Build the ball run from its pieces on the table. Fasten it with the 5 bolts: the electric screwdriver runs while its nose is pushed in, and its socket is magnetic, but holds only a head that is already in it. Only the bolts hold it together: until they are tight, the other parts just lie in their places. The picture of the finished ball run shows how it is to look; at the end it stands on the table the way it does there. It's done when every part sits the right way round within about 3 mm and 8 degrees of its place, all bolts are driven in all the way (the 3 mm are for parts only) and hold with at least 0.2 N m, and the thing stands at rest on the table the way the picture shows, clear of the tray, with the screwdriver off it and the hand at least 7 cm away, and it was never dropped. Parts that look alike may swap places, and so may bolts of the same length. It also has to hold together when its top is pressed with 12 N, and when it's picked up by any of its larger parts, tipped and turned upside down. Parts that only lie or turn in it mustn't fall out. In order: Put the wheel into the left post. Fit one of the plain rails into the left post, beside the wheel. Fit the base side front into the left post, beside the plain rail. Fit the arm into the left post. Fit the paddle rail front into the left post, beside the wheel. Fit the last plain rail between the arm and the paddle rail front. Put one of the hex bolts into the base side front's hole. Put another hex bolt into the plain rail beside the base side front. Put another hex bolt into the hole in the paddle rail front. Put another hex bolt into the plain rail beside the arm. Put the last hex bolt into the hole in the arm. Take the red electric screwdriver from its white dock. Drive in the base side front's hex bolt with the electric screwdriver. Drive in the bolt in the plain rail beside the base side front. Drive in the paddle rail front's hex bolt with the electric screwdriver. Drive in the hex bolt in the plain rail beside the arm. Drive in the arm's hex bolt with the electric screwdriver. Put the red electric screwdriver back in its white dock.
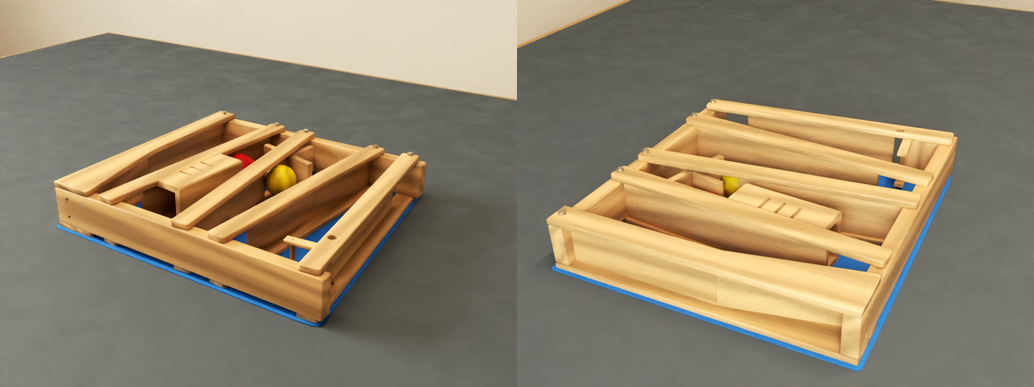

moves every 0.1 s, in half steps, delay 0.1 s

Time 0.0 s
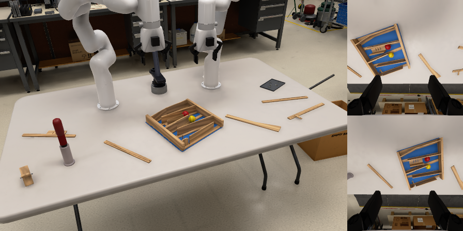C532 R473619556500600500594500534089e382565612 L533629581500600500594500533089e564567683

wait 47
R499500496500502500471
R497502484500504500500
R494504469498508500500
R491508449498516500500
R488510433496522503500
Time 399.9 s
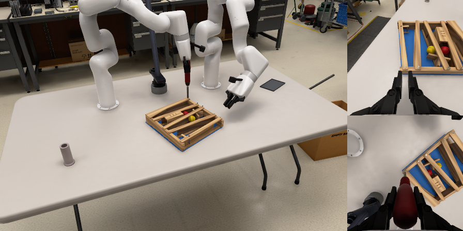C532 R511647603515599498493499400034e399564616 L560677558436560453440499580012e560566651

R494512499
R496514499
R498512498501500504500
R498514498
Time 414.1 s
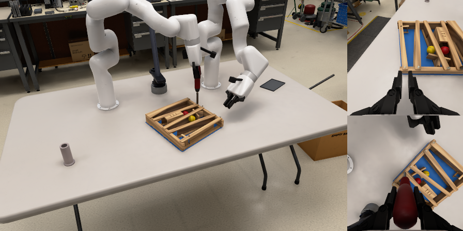C532 R524648587515599496481499402034e412566608 L560677558436560453440499580012e560566651

R496516501
hold
R496516501
hold
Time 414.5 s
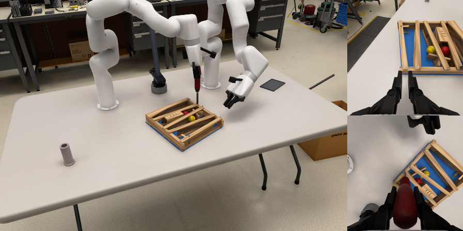C532 R524649587515599496481499402034e412566608 L560677558436560453440499580012e560566651

R494518501
hold
R494516501
hold
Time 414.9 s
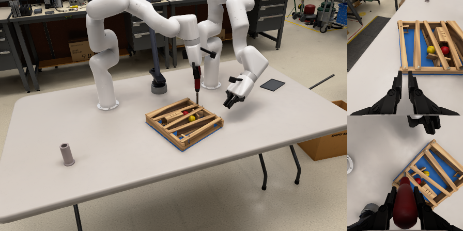C532 R524649587515599496481499402034e412566608 L560677558436560453440499580012e560566651

hold
R496516501
hold
R496516501
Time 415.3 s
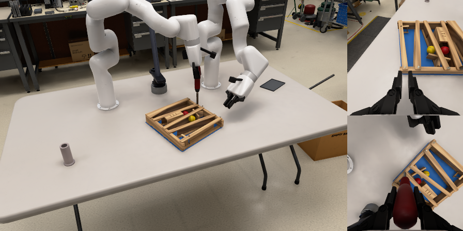C532 R524649587515599496481499402034e412566608 L560677558436560453440499580012e560566651

hold
R494516501
R494516501
hold
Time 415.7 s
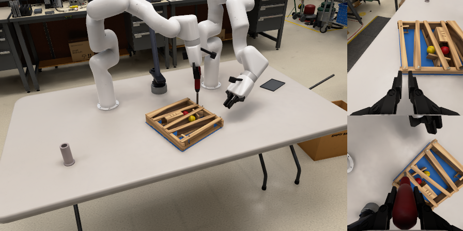C532 R524649587515599497482500402034e412566607 L560677558436560453440499580012e560566651

R496516499
R496516499
hold
hold
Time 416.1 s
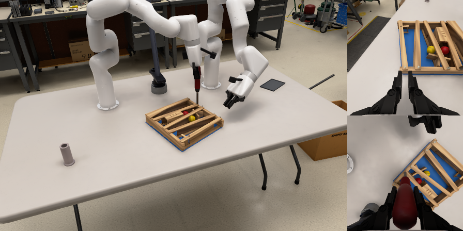C532 R524649587515599497481500402034e412566608 L560677558436560453440499580012e560566651

hold
hold
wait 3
R496514499
R498506498
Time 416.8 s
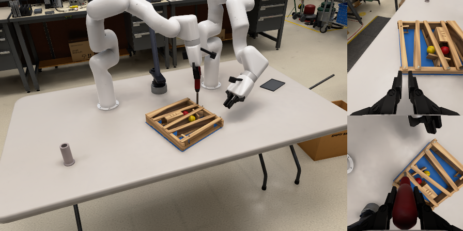C532 R524649587515599497481500402034e412566608 L560677558436560453440499580012e560566651

R502500498
R504494497
R504492497
R504488497
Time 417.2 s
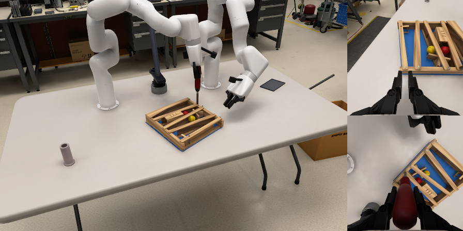C532 R524648587514599498481500402034e413566607 L560677558436560453440499580012e560566651

R502486500
R502486500
hold
hold
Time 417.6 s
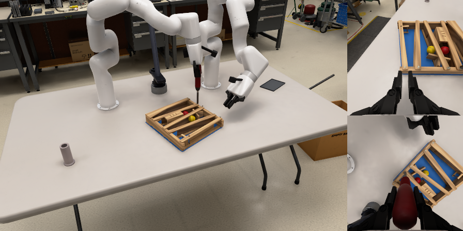C532 R524646586514599497481500402034e413566607 L560677558436560453440499580012e560566651

hold
hold
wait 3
R500496500
R500486500
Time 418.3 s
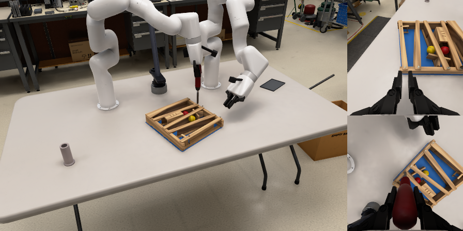C532 R524647587514599497481500402034e413566607 L560677558436560453440499580012e560566651

R502476498
R505476493
R508486488500502500500
R514488479500504500500
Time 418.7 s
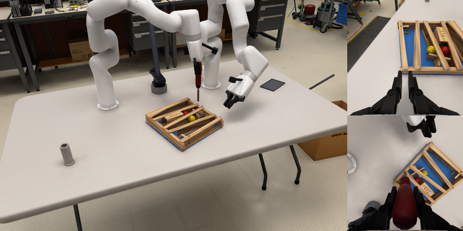C532 R525643586514599497481499402034e412566607 L560677558436560453440499580012e560566651

R521482472500506500500
R521480470498506500500
R517484472498504500500
R513488483
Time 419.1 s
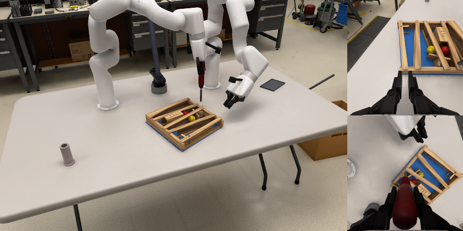C532 R529640580513599496477499403034e416567605 L560677558436560453440499580012e560566652

R506494491
hold
hold
hold
hold
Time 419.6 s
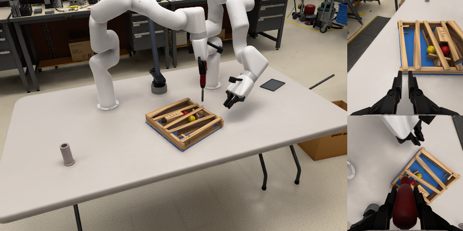C532 R530639579514599495476499403034e418568604 L560677558436560453440499580012e560566652

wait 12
R502504498
R504510497
R502520500
R502522500
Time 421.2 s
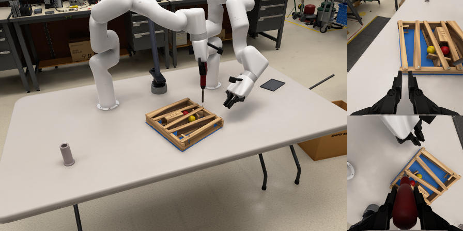C532 R531641578513599495476499403034e418568603 L560677558436560453440499580012e560566651

R500520500
R500514498
R500506498
R498504500
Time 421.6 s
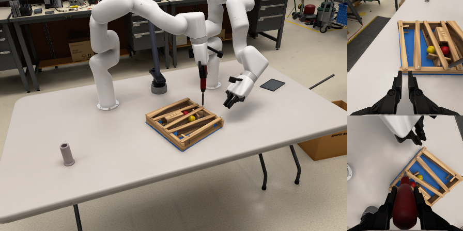C532 R531645578514599495477499403034e419568603 L560677558436560453440499580012e560566651

R498504500
hold
hold
R500500500
R500500502
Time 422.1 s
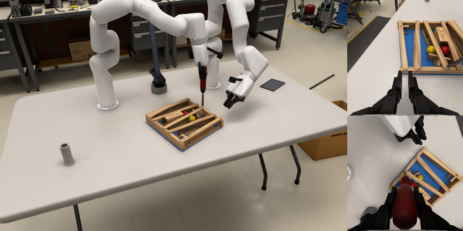C532 R530646578514599495476499403034e419568603 L560677558436560453440499580012e560566651

R498502502
R496500501
R498500498
R499500496
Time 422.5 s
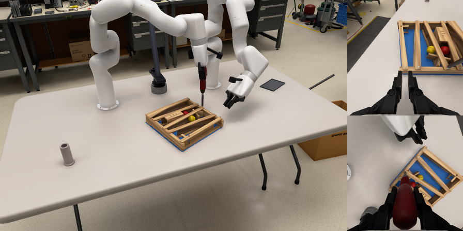C532 R530646578514599495477499403034e419568603 L560677558436560453440499580012e560566651

hold
R500502500
R500504502
hold
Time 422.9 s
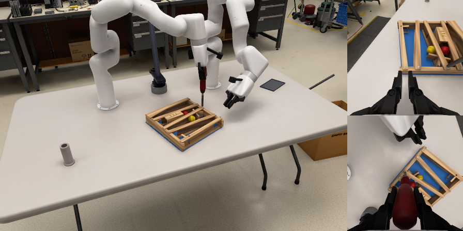C532 R530646578514599495476499403034e419568603 L560677558436560453440499580012e560566651

hold
hold
hold
hold
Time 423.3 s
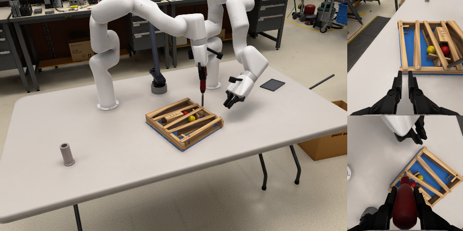C532 R530646578514599495476499403034e419568603 L560677558436560453440499580012e560566651

R498504500
R498508498
R498510498
R498510500
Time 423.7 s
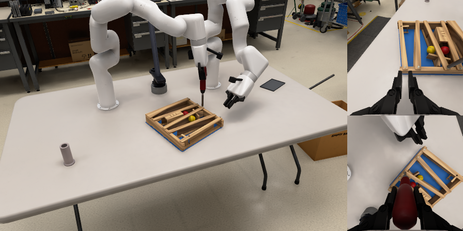C532 R530646578514599495477499403034e418568603 L560677558436560453440499580012e560566651

R498512500
R496512503
R496512503
R497512505
